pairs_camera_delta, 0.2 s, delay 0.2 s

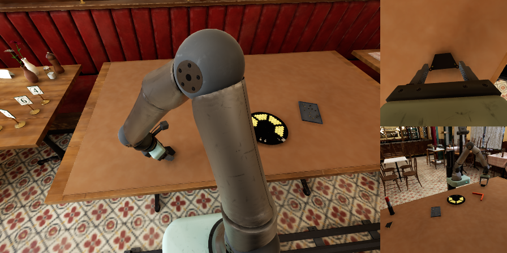R -106 105 717, 33 36 87, 65 59 -49, 77. Base. Camera 651, 0 -64 -77

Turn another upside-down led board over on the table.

position x=-1 y=-4 z=-8 rotation rx=-11.2 ry=-10.2 rz=+8.4 grip=-3 | base forward=+0 left=+0 turn_left=+0.0
